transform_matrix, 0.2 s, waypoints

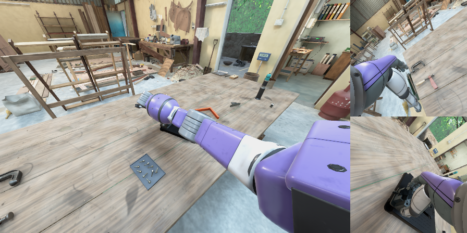R 646 -353 58, -23 -11 -97, 41 -91 0, 51, tips 15 14 124, 24 79 125, 6 79 126, -10 43 56. L 442 407 372, 0 0 -100, -100 0 0, 96, tips 15 12 123, 21 -106 124, 4 -106 125, -13 -107 122. Base. Head -38 37. Camera 169 -53 520, 63 -49 -61, -61 -79 0
right matrix: 0.881 0.415 -0.226 0.646 0.400 -0.910 -0.108 -0.353 -0.251 0.005 -0.968 0.058; gripper: 0.051; thumb: 0.015 0.014 0.124; index: 0.024 0.079 0.125; middle: 0.006 0.079 0.126; ring: -0.010 0.043 0.056
left matrix: 0.000 -1.000 0.004 0.442 -1.000 0.000 0.000 0.407 0.000 -0.004 -1.000 0.372; gripper: 0.096; thumb: 0.015 0.012 0.123; index: 0.021 -0.106 0.124; middle: 0.004 -0.106 0.125; ring: -0.013 -0.107 0.122
base: 0.000 0.000 0.000
head: -0.659 0.650

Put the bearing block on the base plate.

right matrix: 0.881 0.415 -0.227 0.647 0.401 -0.910 -0.106 -0.354 -0.251 0.002 -0.968 0.058; gripper: 0.036; thumb: 0.018 0.043 0.118; index: 0.023 0.064 0.122; middle: 0.006 0.065 0.122; ring: -0.010 0.042 0.056
left matrix: 0.001 -1.000 0.002 0.441 -1.000 -0.001 0.000 0.407 0.000 -0.002 -1.000 0.372
